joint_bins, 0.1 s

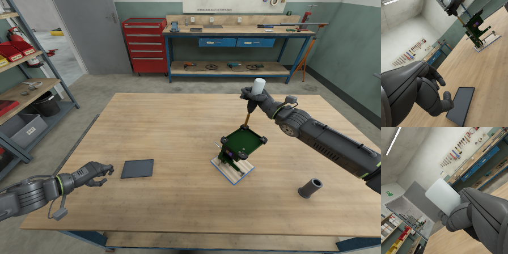R joints 54 59 -61 95 48 5 112, 637 -199 373, 34 94 2, 94 -34 7, 0, tips 15 43 99, 18 45 105, 4 34 100, -11 39 102, -24 56 92. L joints 76 95 -114 122 12 8 53, 401 299 162, 33 -28 -90, -69 58 -43, 6, tips 15 -26 91, 15 -52 91, 6 -36 62, -9 -33 55, -18 -33 50. Torso joints 756. Base. Camera 135 1 671, 72 0 -69, 0 -100 0

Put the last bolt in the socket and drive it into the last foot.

128 128 128 128 128 128 128 0 128 128 128 128 128 128 128 128 128 128 128 128 128 128 128 128 128 128 128 128 128 128 18 128 128 128 128 128 128 128 128 128 128 128 128 128 128 128 128 128 128 128
